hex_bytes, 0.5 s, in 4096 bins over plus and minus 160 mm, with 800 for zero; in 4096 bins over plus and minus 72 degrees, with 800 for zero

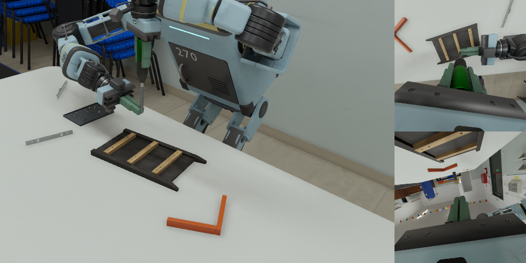R -127 553 1061, 77 19 -61, 62 0 79, 2. L -117 399 1053, 0 100 0, -52 0 85, 31. Base. Camera 1461, 4 50 87, 100 -8 0

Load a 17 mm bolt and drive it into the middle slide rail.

8017FD7C4800800800EB8800800800800800800FFF800800800
